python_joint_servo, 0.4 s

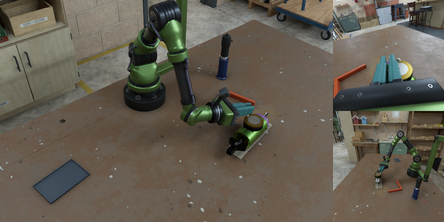R joints 18 36 8 125 66 86 -8, 396 143 125, 31 93 -19, 95 -31 3, 8. Camera 884 -635 871, -58 49 -65, 65 76 0
arm.servo_j([0.311, 0.636, 0.146, 2.176, 1.156, 1.508, -0.131])
arm.gripper.move(0.008)

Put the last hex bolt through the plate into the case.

arm.servo_j([0.322, 0.660, 0.153, 2.172, 1.151, 1.525, -0.153])
arm.gripper.move(0.000)
